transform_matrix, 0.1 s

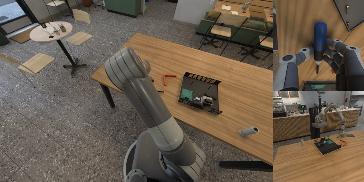R 550 190 27, 10 -17 -98, 99 4 10, 30, tips 0 -26 175, 30 27 177, 0 27 177, -30 26 178. Base. Head 12 56. Camera 9 173 788, 55 12 -83, 21 -98 0
matrix: -0.024 0.994 0.103 0.550 0.985 0.041 -0.170 0.190 -0.173 0.097 -0.980 0.027; gripper: 0.030; thumb: 0.000 -0.026 0.175; index: 0.030 0.027 0.177; middle: 0.000 0.027 0.177; ring: -0.030 0.026 0.178
base: 0.000 0.000 0.000
head: 0.209 0.977

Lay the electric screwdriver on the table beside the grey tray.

matrix: -0.022 0.999 0.044 0.553 0.997 0.025 -0.068 0.187 -0.069 0.043 -0.997 0.026; gripper: 0.047; thumb: 0.000 -0.037 0.175; index: 0.030 0.037 0.177; middle: 0.000 0.037 0.177; ring: -0.030 0.035 0.177
